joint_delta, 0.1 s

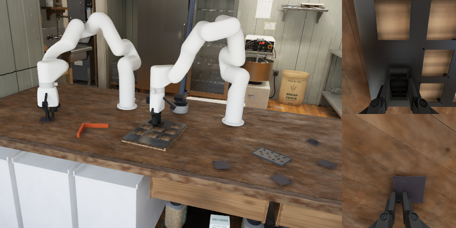R joints 84 -33 -123 128 -44 42 -36, 419 -621 33, 0 0 -100, 46 -89 0, 14. L joints 46 16 13 132 -6 33 150, 285 -61 43, 0 0 -100, 100 -9 0, 35. Camera 1652 373 604, -91 -24 -35, -27 96 5

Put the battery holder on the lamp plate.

R499499501500499501496495 L501503499498498499503515
